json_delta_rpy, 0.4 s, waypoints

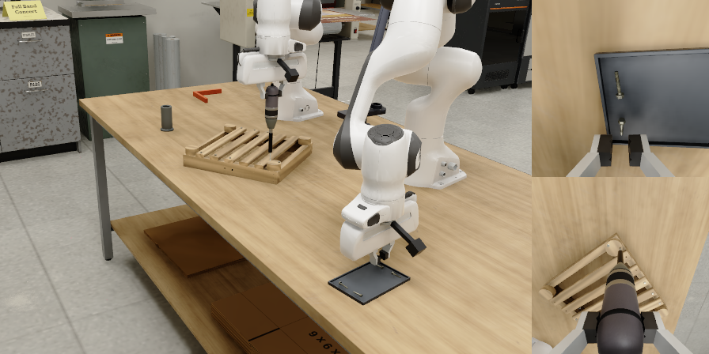R 466 181 262, 0 1 -100, 100 0 0, 35. L 504 694 31, -9 -1 -100, 99 10 -9, 14. Camera 1286 1488 658, -49 -79 -38, -86 52 3

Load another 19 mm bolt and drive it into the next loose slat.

{"right": {"position": {"x": 0.2, "y": -0.3, "z": -4.2}, "grip": 0.00}, "left": {"position": {"x": 0.2, "y": 1.7, "z": -9.3}, "rotation": {"roll": 0.0, "pitch": 0.4, "yaw": 0.1}}}
